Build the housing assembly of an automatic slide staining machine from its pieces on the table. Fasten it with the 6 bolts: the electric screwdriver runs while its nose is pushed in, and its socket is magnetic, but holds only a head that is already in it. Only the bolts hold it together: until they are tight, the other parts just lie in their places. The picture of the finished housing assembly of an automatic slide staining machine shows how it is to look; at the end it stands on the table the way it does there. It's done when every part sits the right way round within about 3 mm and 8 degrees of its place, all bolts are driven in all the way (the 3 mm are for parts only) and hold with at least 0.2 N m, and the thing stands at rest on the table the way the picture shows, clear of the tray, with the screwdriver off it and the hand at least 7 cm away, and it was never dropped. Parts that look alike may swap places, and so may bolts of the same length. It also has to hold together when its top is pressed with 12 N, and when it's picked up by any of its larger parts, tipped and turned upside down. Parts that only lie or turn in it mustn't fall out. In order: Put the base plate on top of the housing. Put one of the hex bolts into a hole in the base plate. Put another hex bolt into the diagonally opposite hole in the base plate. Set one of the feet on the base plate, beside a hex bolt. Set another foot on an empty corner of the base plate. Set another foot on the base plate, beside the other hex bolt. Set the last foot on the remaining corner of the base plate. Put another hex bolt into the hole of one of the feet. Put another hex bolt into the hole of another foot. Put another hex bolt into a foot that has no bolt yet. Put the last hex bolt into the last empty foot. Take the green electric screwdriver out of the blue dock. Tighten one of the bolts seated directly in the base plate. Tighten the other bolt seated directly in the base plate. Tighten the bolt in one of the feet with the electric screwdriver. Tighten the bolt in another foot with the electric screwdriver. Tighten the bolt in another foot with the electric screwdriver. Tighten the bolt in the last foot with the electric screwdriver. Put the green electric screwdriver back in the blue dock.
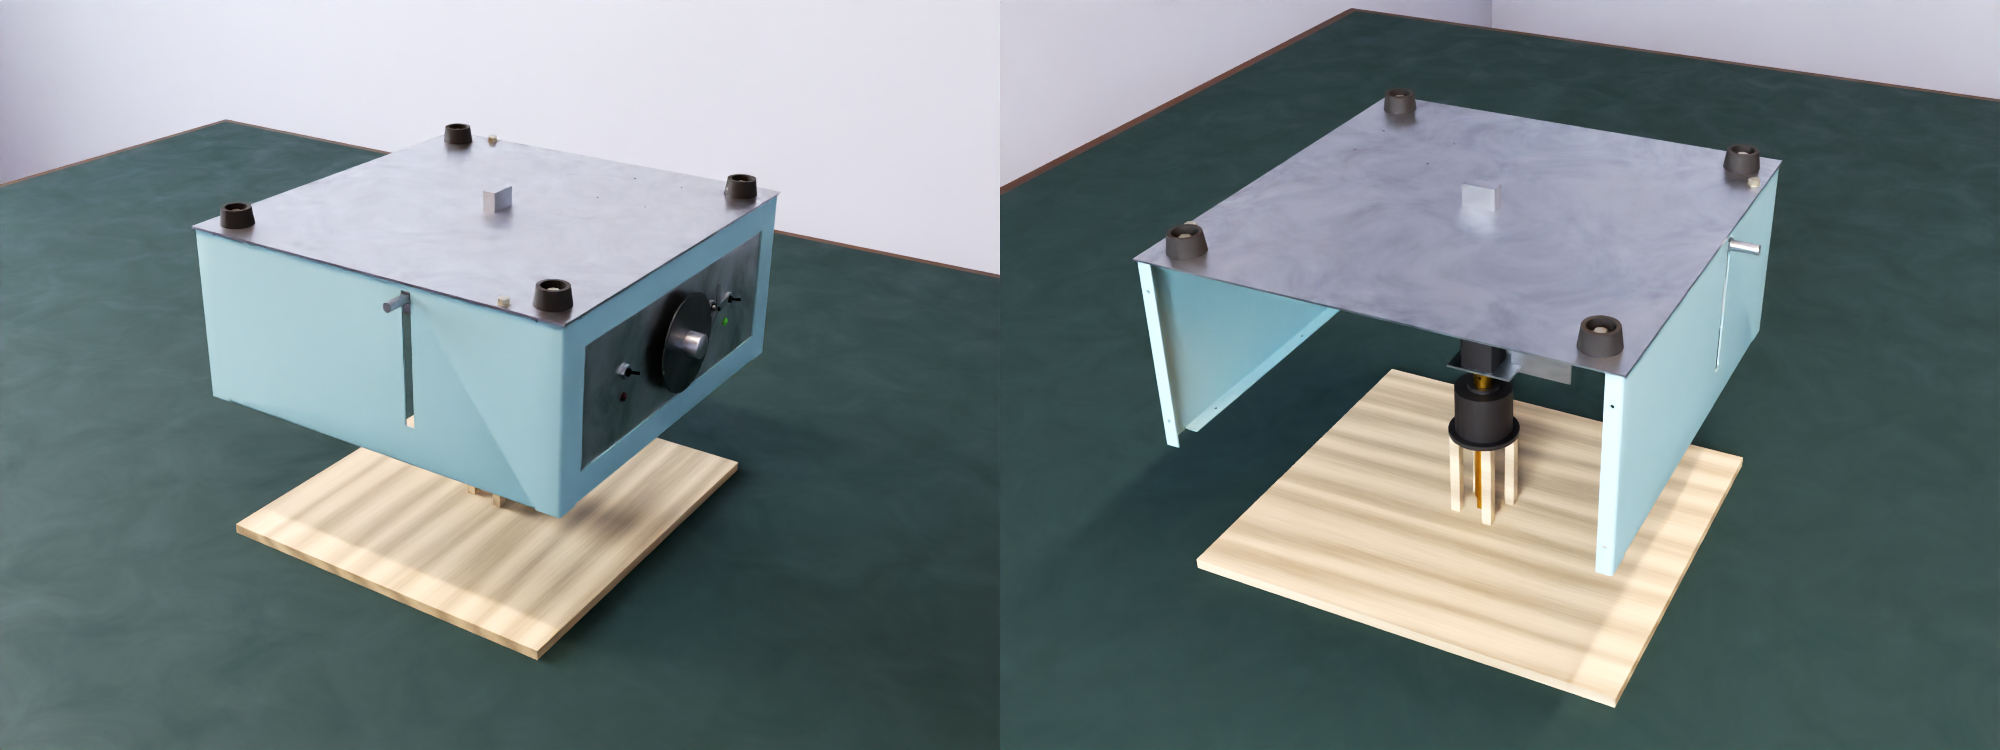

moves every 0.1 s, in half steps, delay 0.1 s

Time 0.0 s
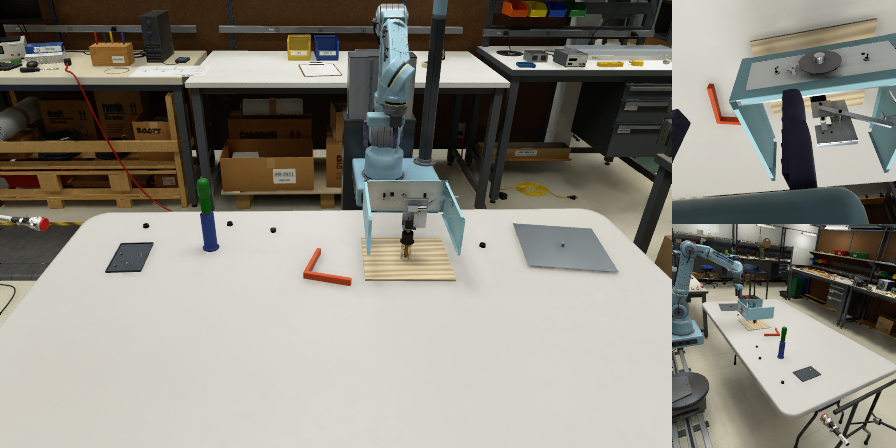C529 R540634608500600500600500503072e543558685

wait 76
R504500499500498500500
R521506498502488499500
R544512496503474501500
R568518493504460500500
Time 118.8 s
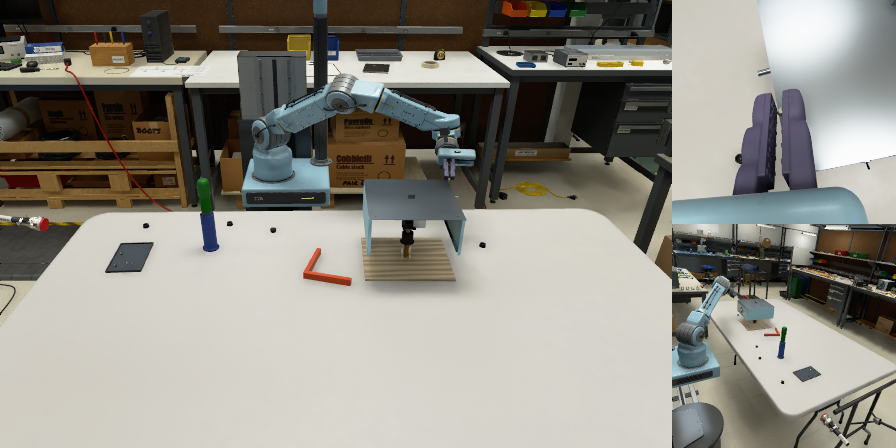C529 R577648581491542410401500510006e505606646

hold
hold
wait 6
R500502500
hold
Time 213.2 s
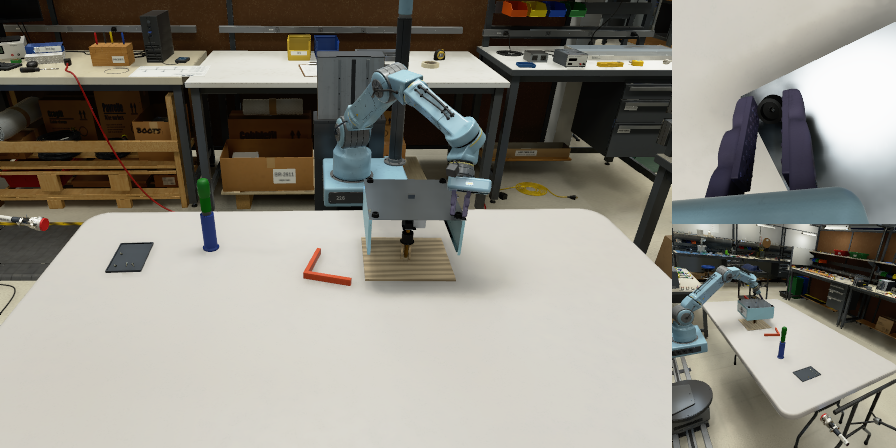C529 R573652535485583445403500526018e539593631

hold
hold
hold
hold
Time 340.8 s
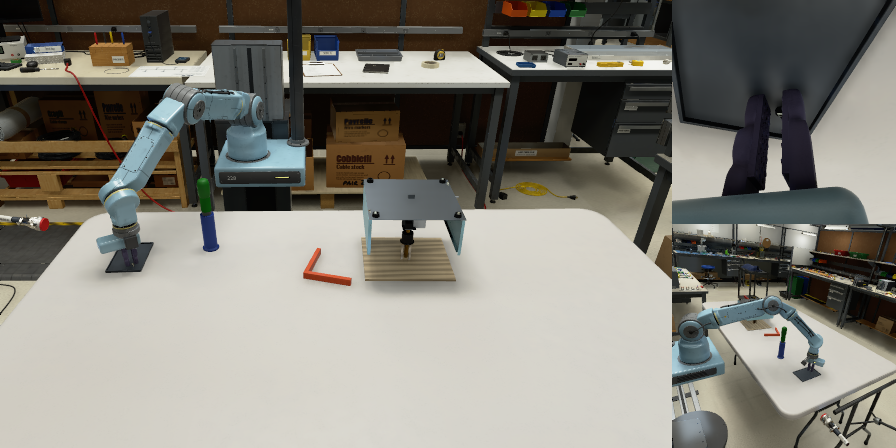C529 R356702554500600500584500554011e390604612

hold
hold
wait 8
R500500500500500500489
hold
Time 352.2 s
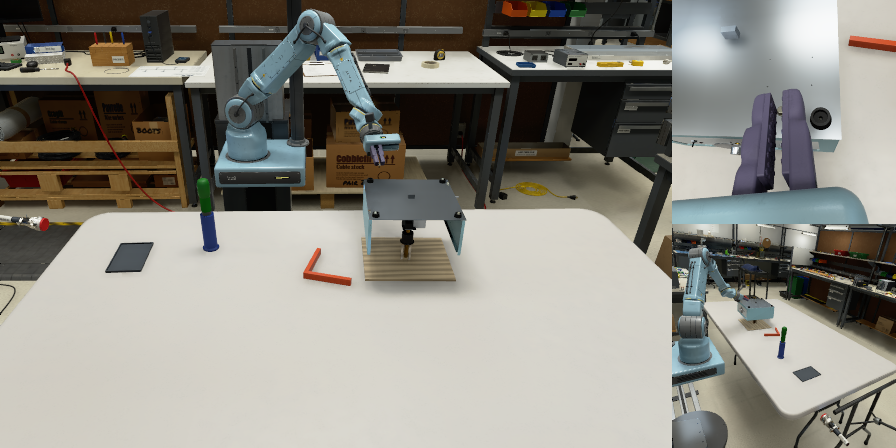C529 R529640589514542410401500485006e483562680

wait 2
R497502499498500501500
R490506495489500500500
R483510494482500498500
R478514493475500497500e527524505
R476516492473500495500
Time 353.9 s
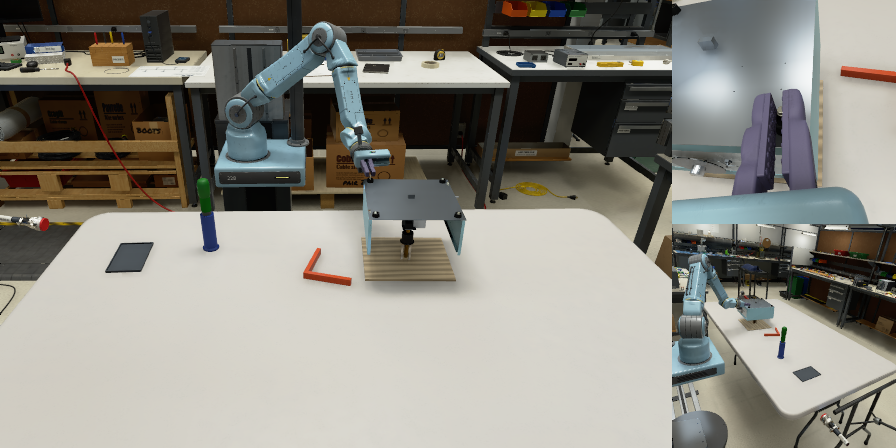C529 R522647587515519403401500484006e492572679

hold
R500502500
hold
R502502499
R500502500
R500504500
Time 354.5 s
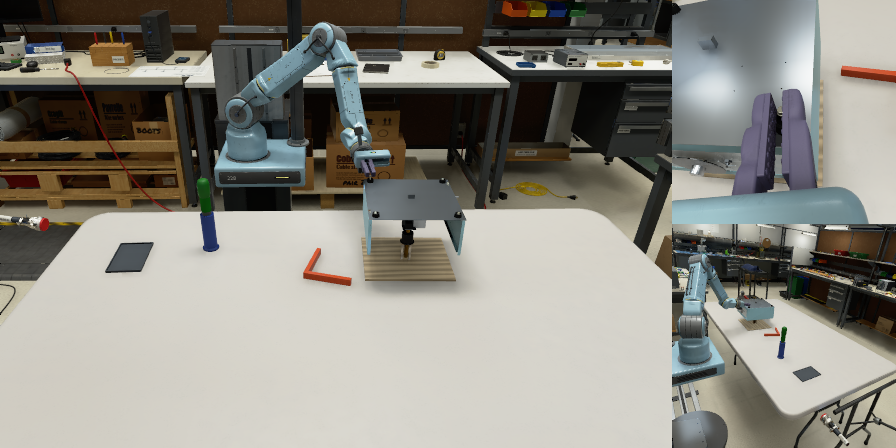C529 R522648587515519403401500484006e492572679

hold
R500502500
R498502501
R498504501
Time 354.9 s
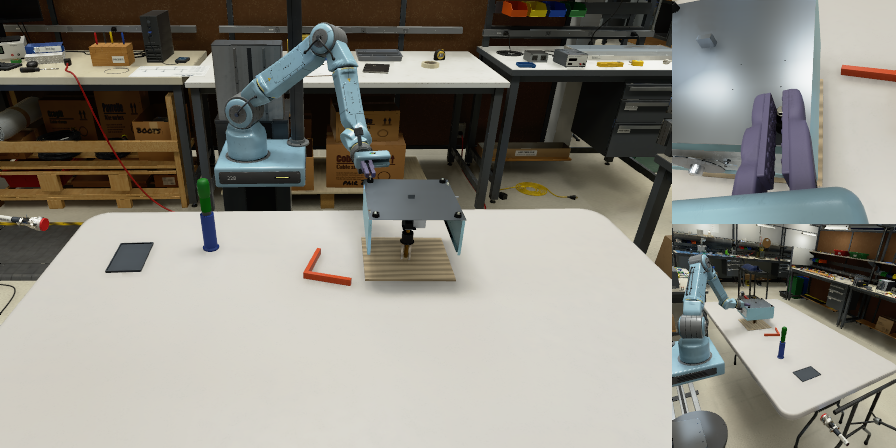C529 R522648587515519403401500484006e493573679

R500504500
hold
R500502500
R500502500
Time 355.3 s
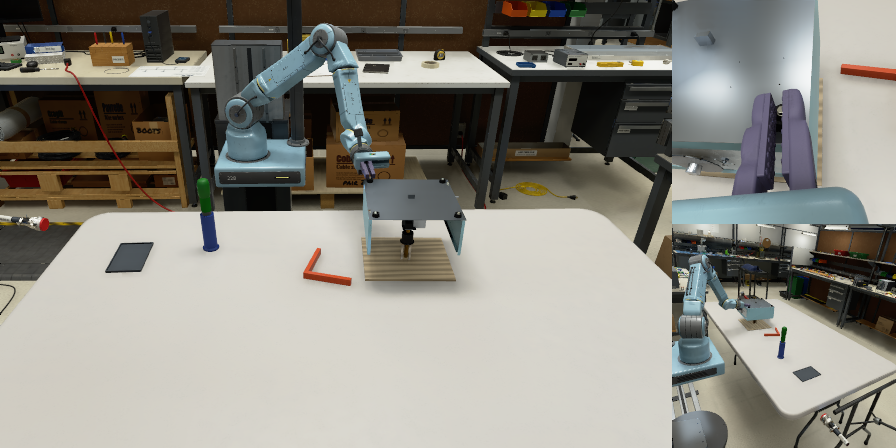C529 R522649587515519403401500484006e493573679

hold
hold
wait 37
R502500499500500500514
R500500500500500500506
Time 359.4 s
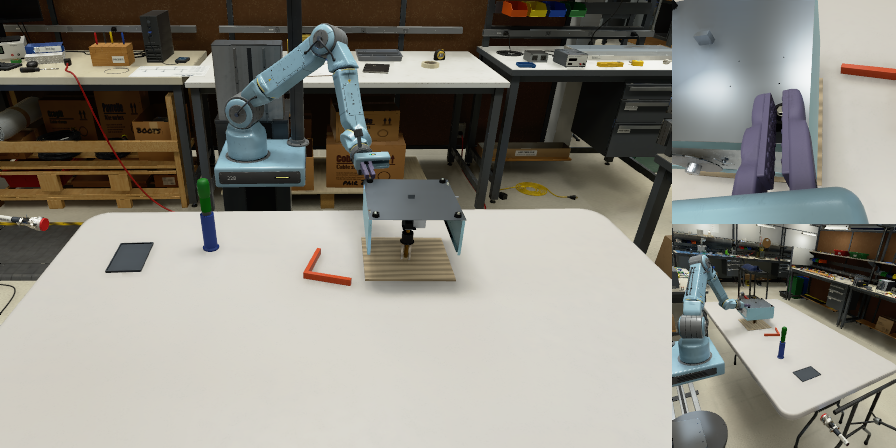C529 R522649587515519403401500484013e493573679

hold
R500500500
R501498502
R499490503
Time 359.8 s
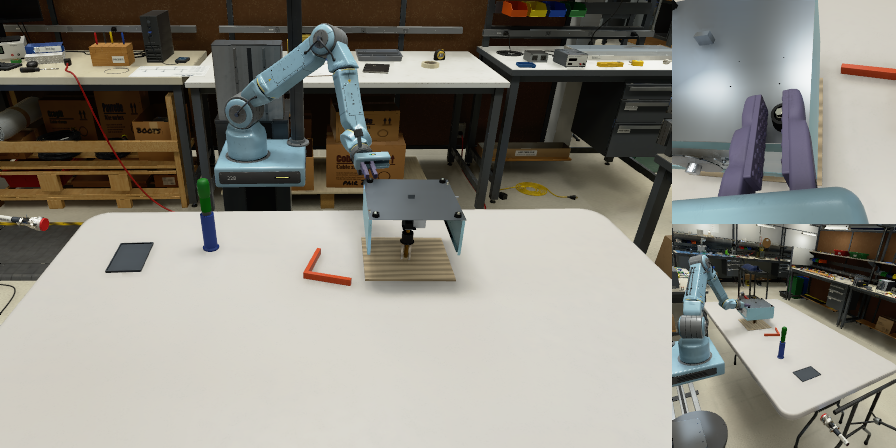C529 R522649587515519403401500484012e493573679

R493478505
R481462507503504501505
R467454508507508502500
R438466505513516501500
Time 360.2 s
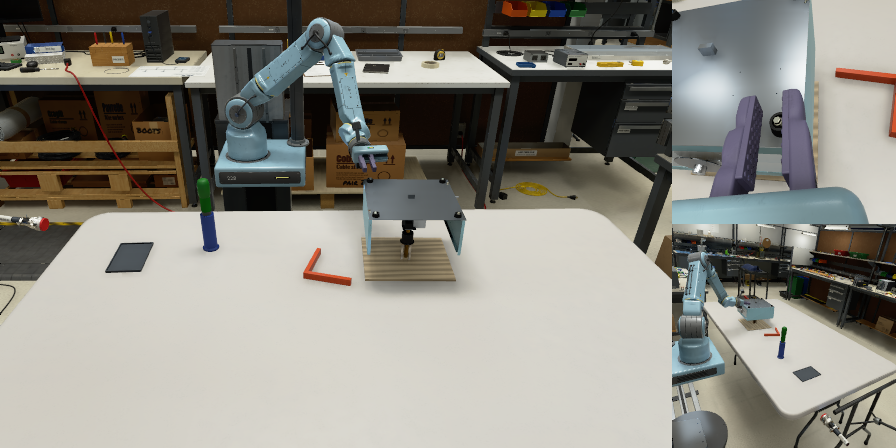C529 R518642588512521403401500487018e488566681

R411482497518524502504
R400492491522526500500
R398494490523526500504
R400496491523526498500
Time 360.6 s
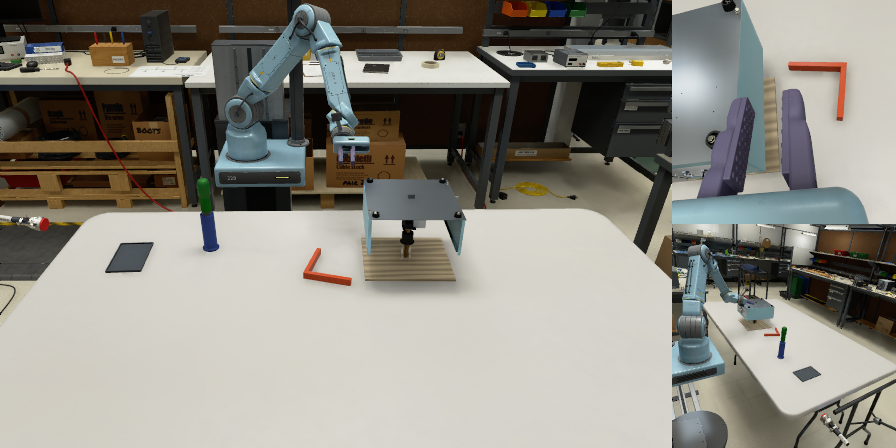C529 R497639587495536407400500506024e476557680

R403496492523528498505e457472495
R401496493523528498500
R400496495524528495505
R399494494523528493500
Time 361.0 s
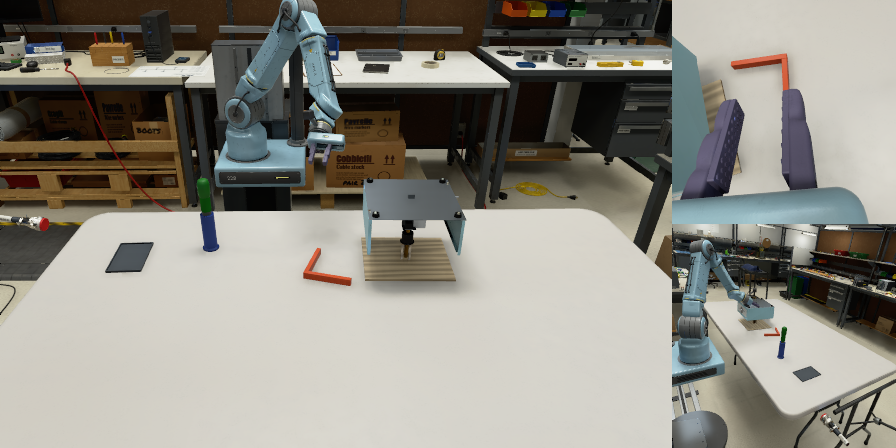C529 R476638586477552417403499526033e466551678

R401492493521526492504
R401494493521526492500
R401494493522528490505
R405494491522528490500
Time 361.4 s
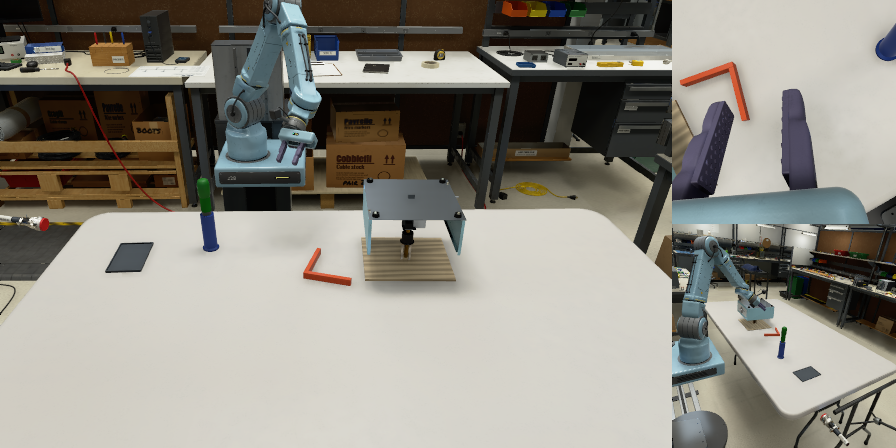C529 R454637584466566433411500545041e454546674

R405492493519526488504
R405494493519526488500
R407494493518526487505
R407494491518528487500
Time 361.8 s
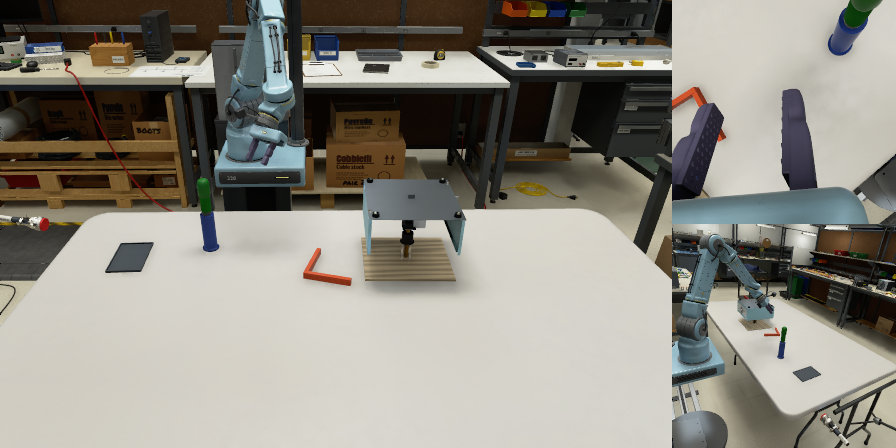C529 R433635582461577450421500562049e442544670

R407492493518526485504
R407494493517526483500
R407496493515526484504
R415498492513524484500
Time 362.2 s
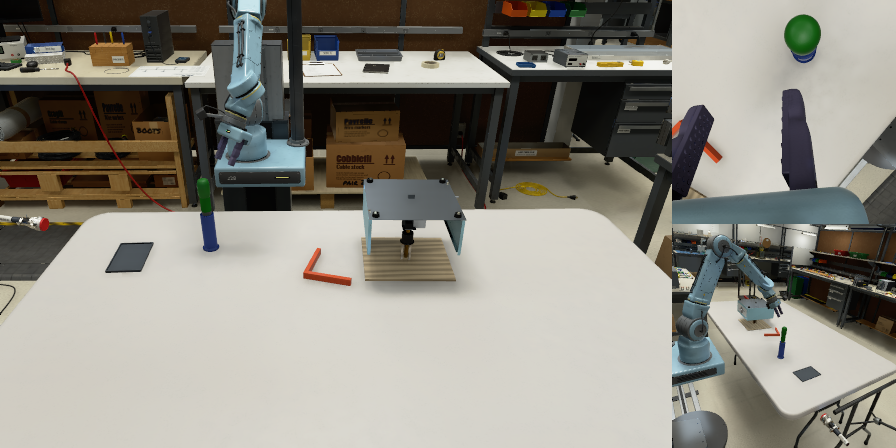C529 R412634581463587469436500577055e431544664

R424498492511522485503
R437496496508518488500
R457498499505512492500
R478498500502506495500
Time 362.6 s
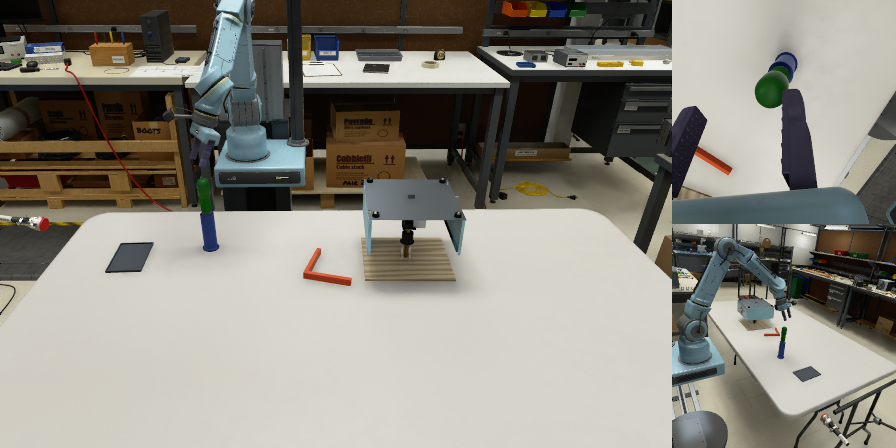C529 R399633580467592479447500585058e424545660

hold
hold
hold
hold
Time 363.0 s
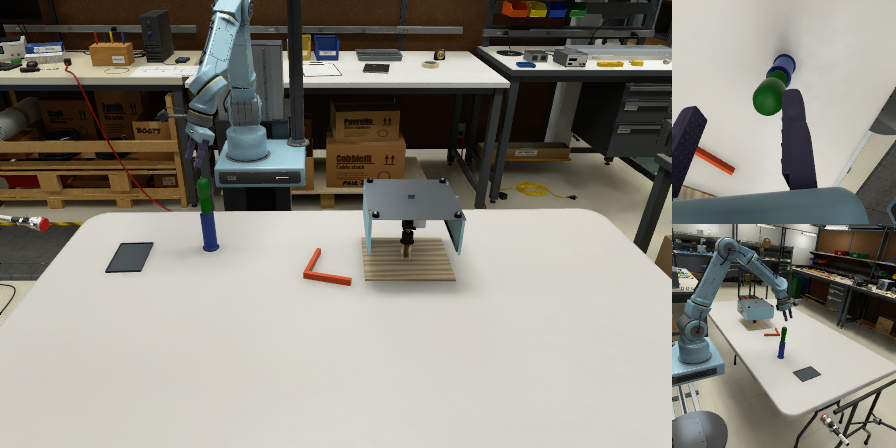C529 R398633579468593480447500585058e423545660

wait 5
R500502500502500499496
R505518502
R512538504500502500497
R517556504
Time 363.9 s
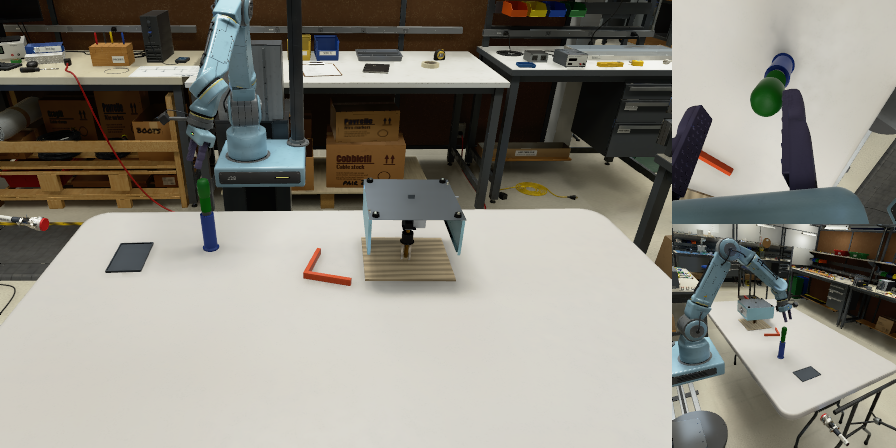C529 R399637580468593481448500585051e424546658

R517566504
R512566504e522520468
R507562502
R504550499
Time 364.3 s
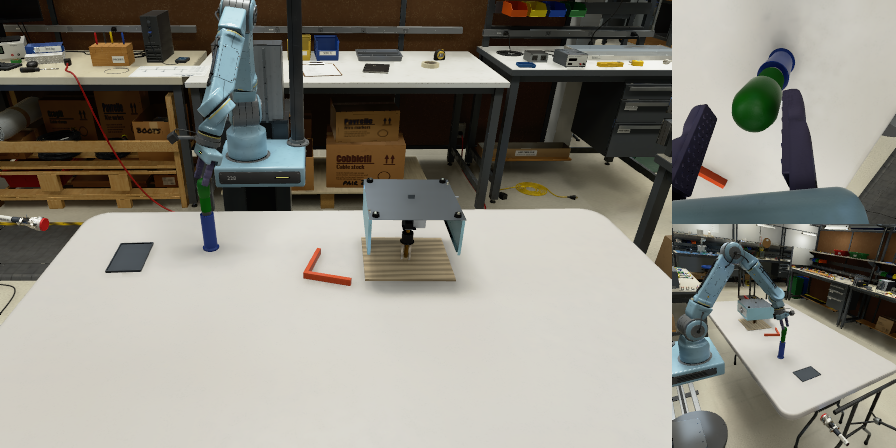C529 R402651581468593481448500585051e428550651

R502536495500500500503
R503520497
R501508497
R498500501500500500495
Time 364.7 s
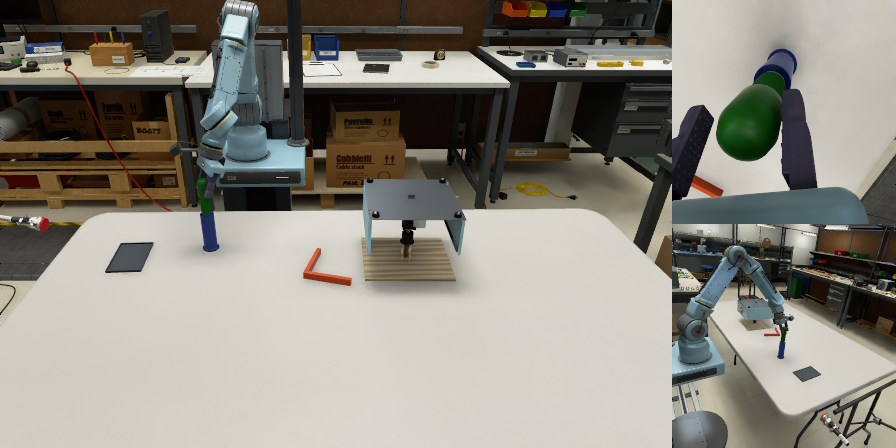C529 R402657580468593481448500585054e429553647

hold
R500500500
R500500500500500500460
R500500500500500500460
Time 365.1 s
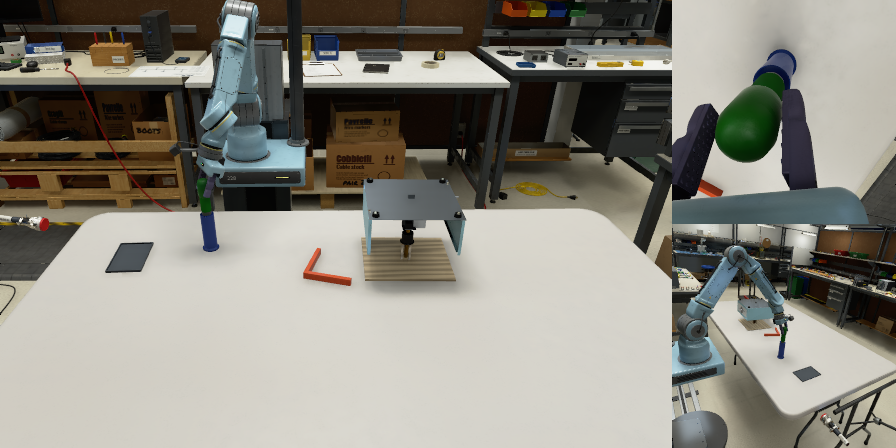C529 R402657580468593481448500585037e429553648

R500500500500500500464
hold
hold
hold
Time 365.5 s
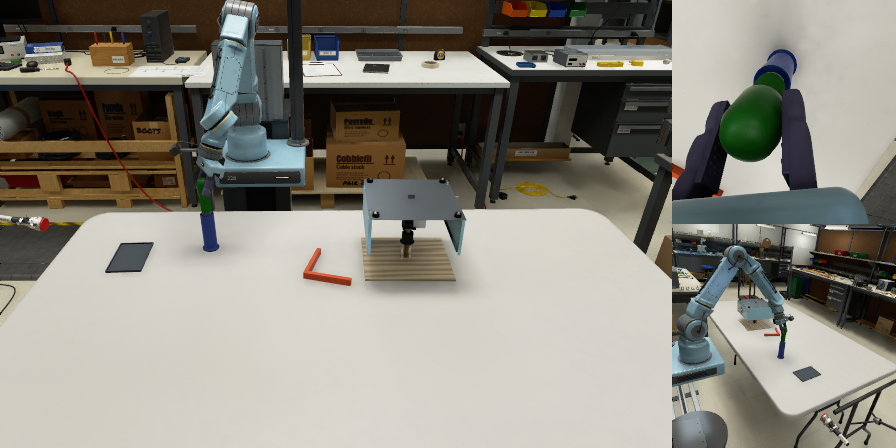C529 R402657580468593481448500585035e429553648

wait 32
R500498500
R500488500
R499472498
R497452499
R500436500
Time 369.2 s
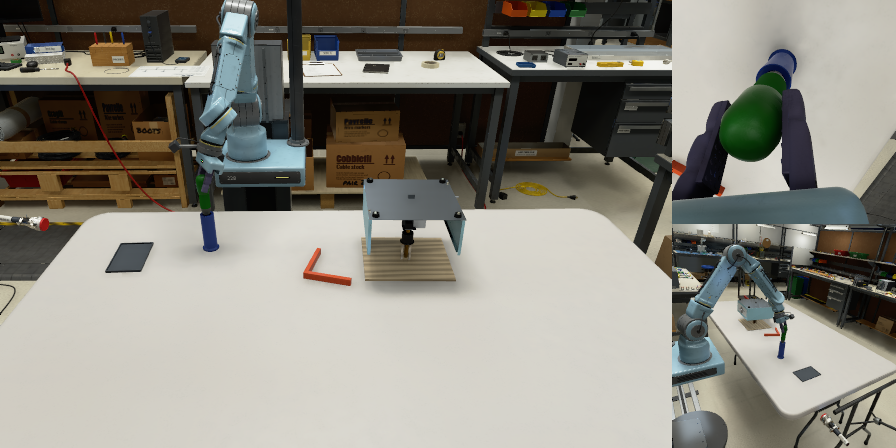C529 R402651580468593481448499585035e428550651

R501430502
R500430500
R500432500
R502430499
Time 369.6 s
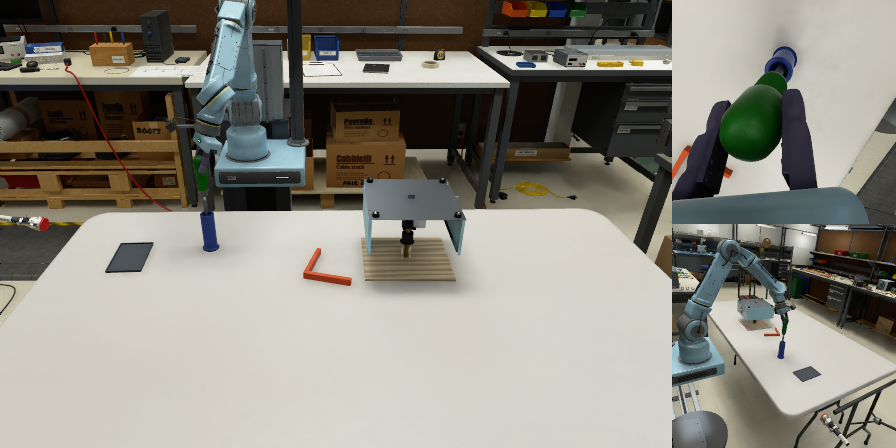C529 R402636580468593481448500585035e425546659

R512432491500496500500
R526434477500494500500
R546446459500490500500
R561458447498486501500
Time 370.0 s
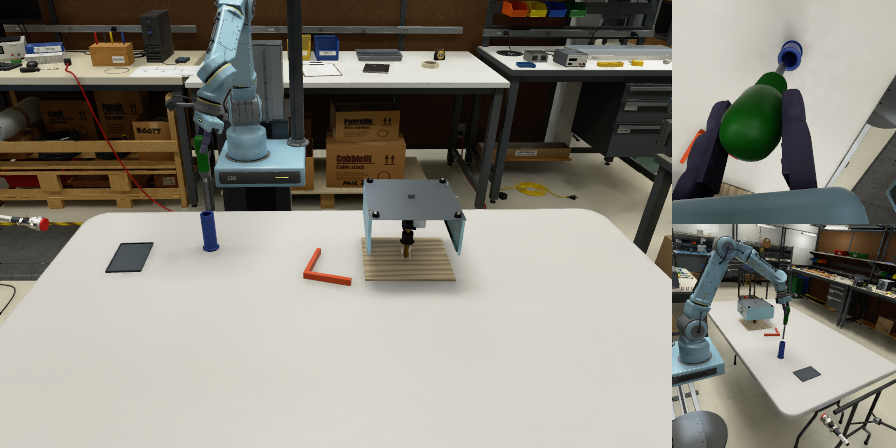C529 R408622575469593480444500583035e426544661

R567466440498484501500
R569466439500484500500
R568466438500484500500
R570466437500484500500
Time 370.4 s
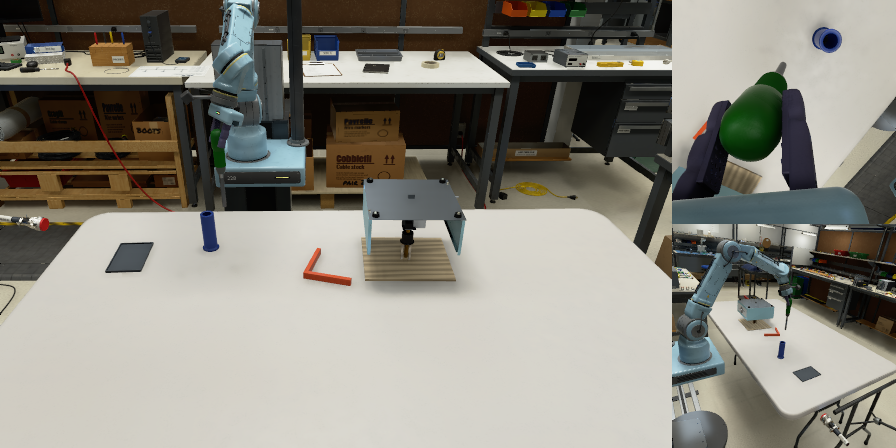C529 R423615562471593476435499576035e430549653

R568464438498484501500
R566462438497484499500
R564466443499486498500
R557470448500486500500
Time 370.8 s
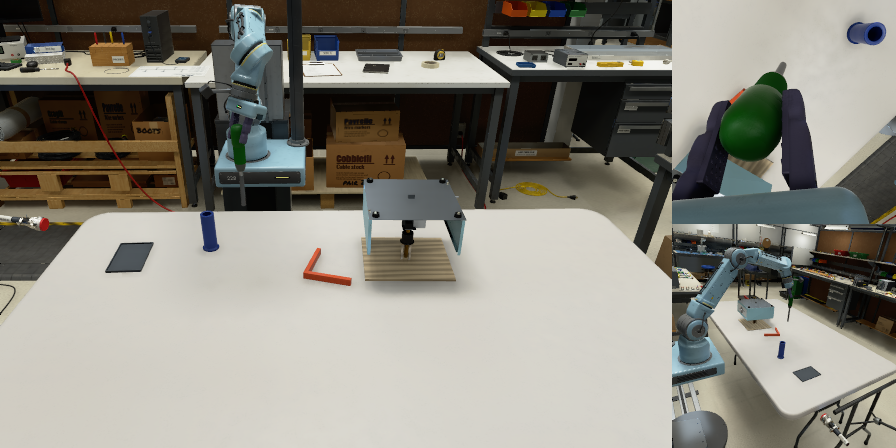C529 R437607548475593473426500567035e435558642

R548478458500488500500
R536484471498492501500
R518490485498496501500
hold
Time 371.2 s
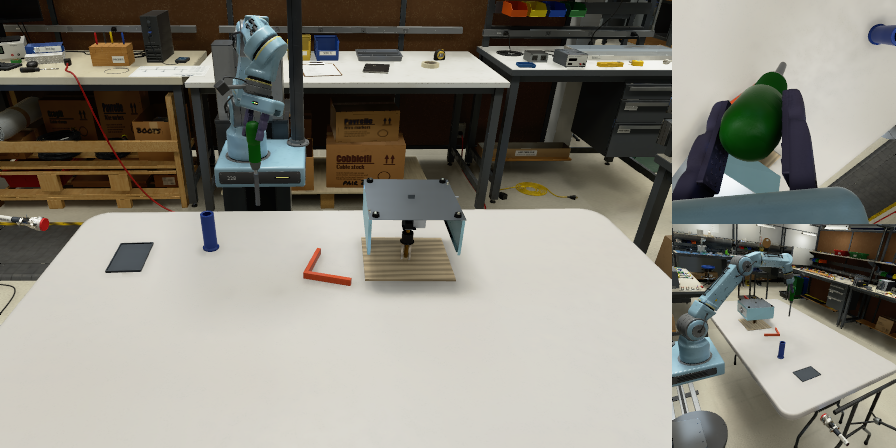C529 R445603542476593471422499563035e439565635

hold
hold
hold
B500501500
B500508500
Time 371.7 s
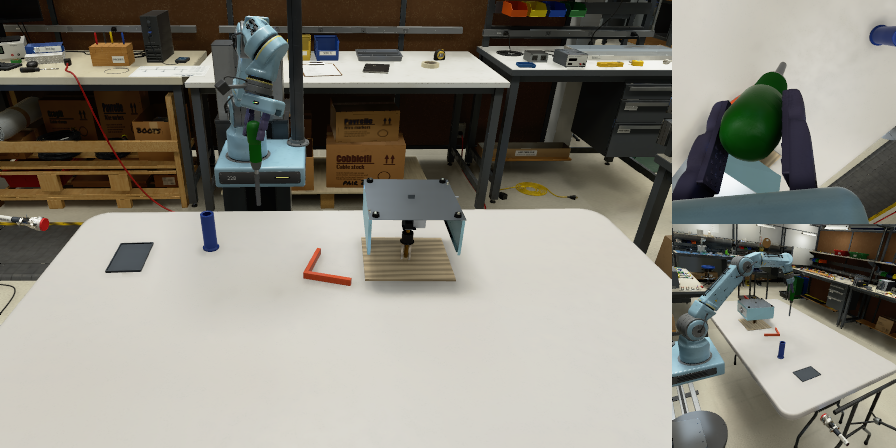C529 R445603541476593471422500563035e439565635

B500518500
B500530500
B501540500
B501549499
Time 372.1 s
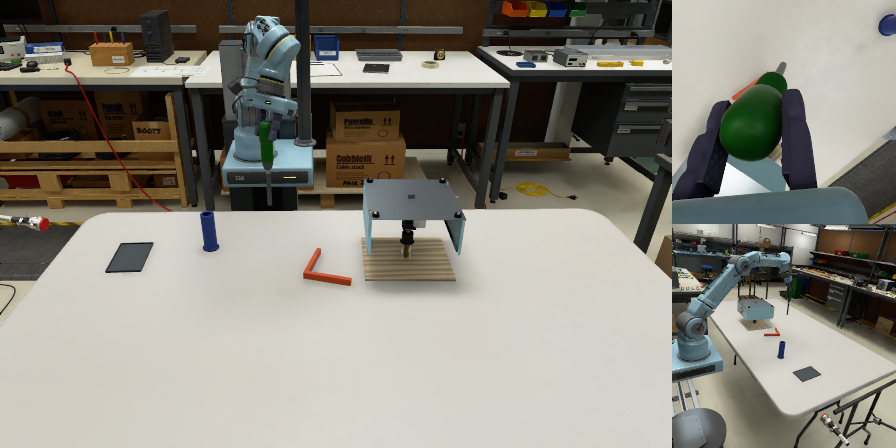C529 R457603542476593471422500563035e451565635

B500556499
B500560499
B500562499
B500561500
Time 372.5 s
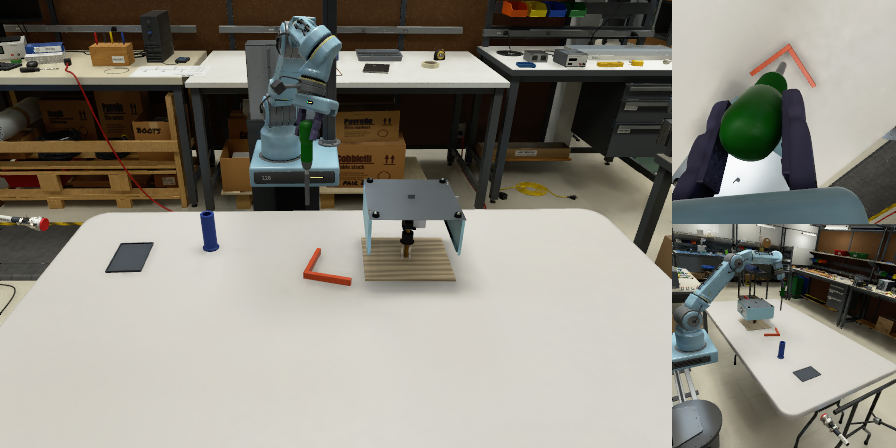C529 R483603542476593471422499563035e477565636

B500561500
B501557499
R500498500 B501550499
B499542500
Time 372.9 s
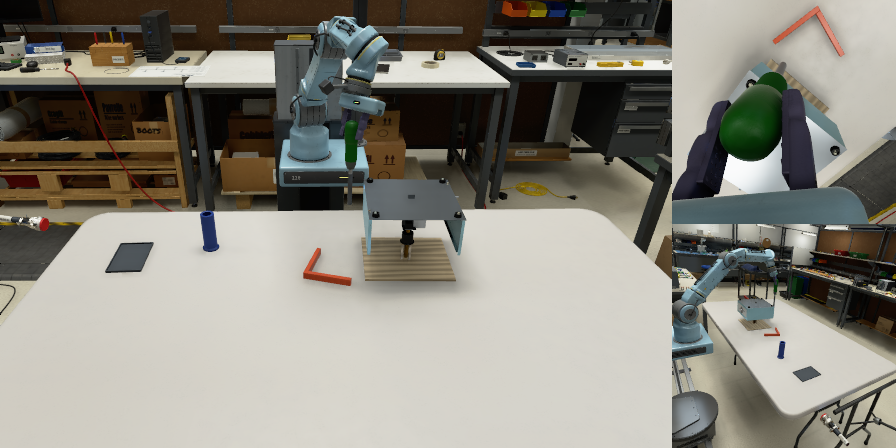C529 R507603542476593471422499563035e502565636

B499532500
B501521500
B501511500
hold
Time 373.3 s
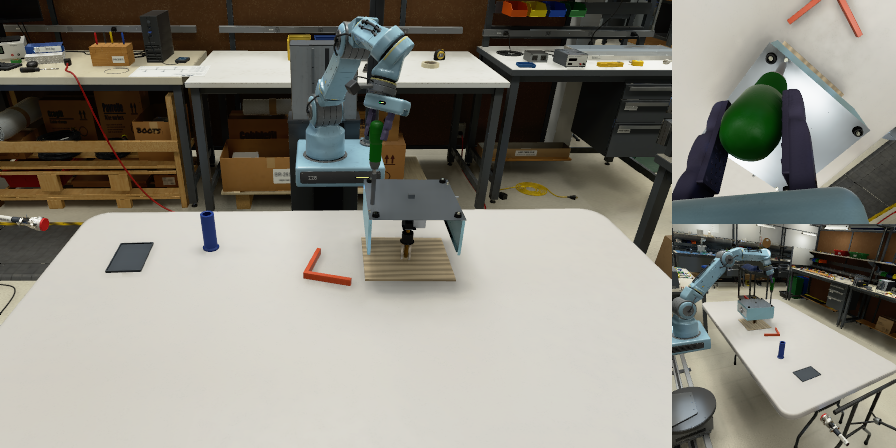C529 R518604543476593471422499563035e512565637

hold
hold
hold
hold
hold
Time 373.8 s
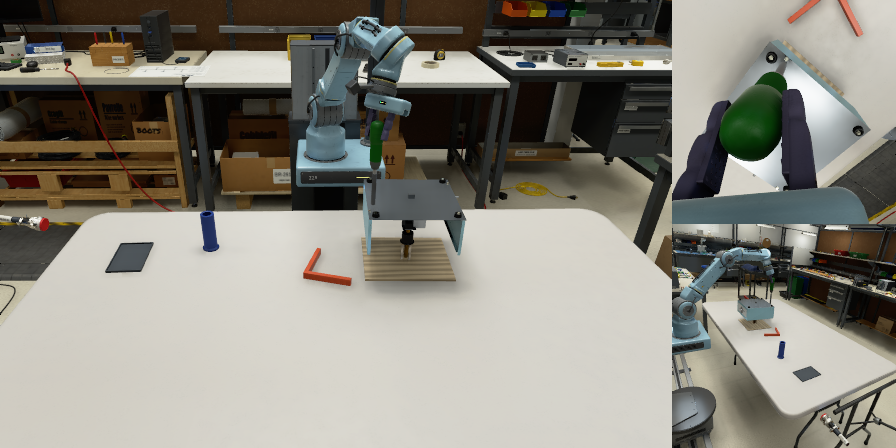C529 R518603543476593471422499563035e512565637

hold
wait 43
R496500501499500498500
R483504506496500491500
R466510511494500483500
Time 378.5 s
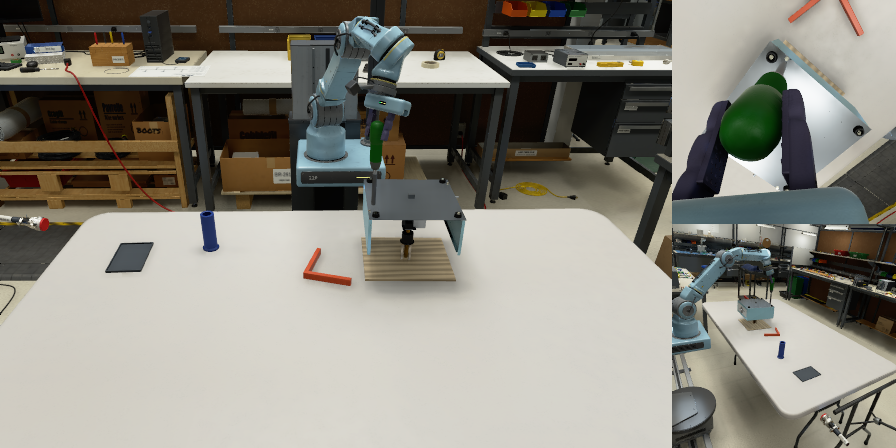C529 R516604543478593470422502563035e510563638

R456514515491500478500
R456516515492500479500
R473510508495500487500
R493504503
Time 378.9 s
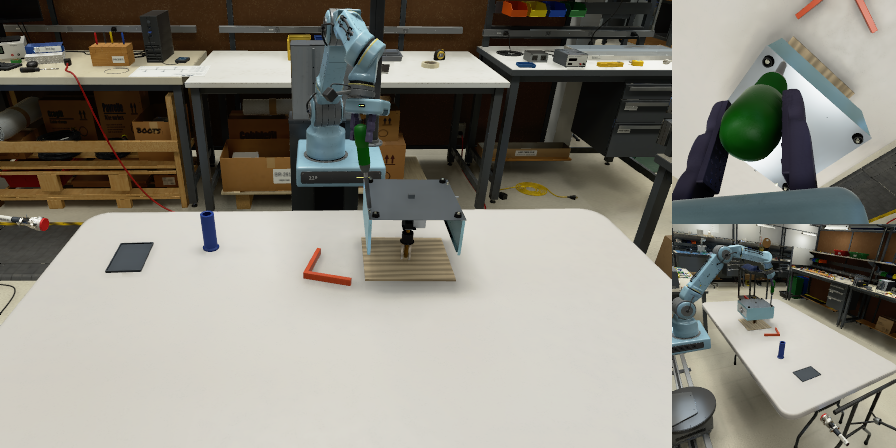C529 R508607546491593465424516563035e501556644

R502504499
hold
R500498500
hold
hold
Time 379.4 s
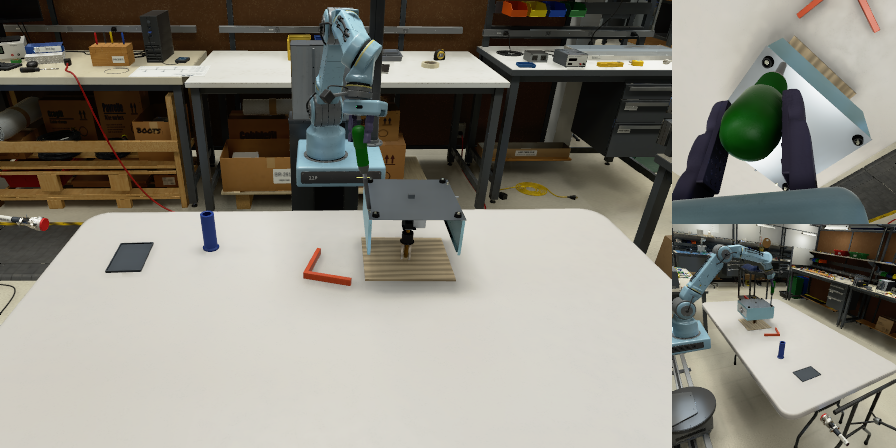C529 R508608546491593465424516562035e501556644

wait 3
R500500500
R499502498
R501502497
R500502500
hold
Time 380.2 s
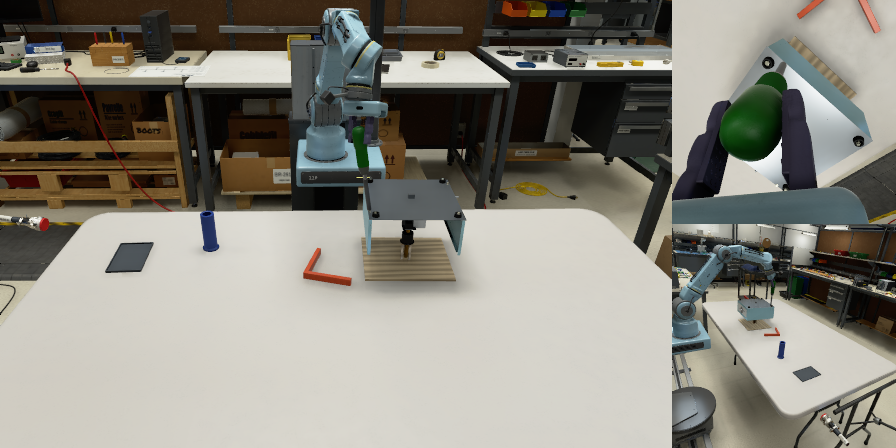C529 R508609545491593465424516562035e501556644

R498502501
R500502500
R504502499
hold
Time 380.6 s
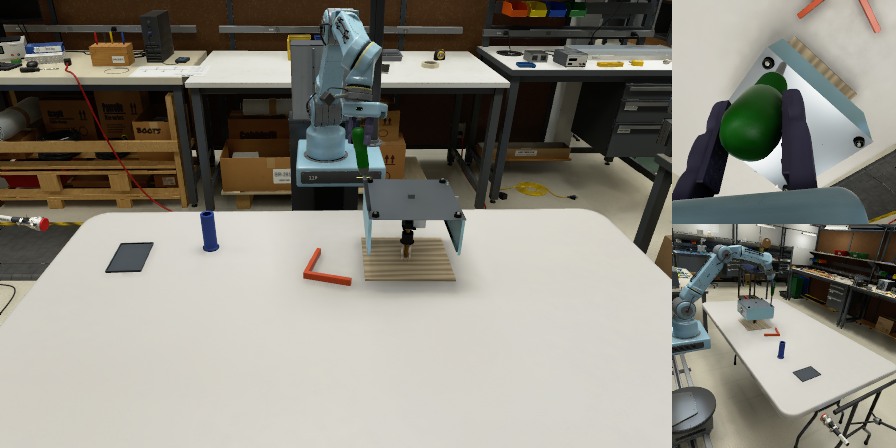C529 R508609545491593465424516562035e501557644

R503500501
hold
hold
R498500501
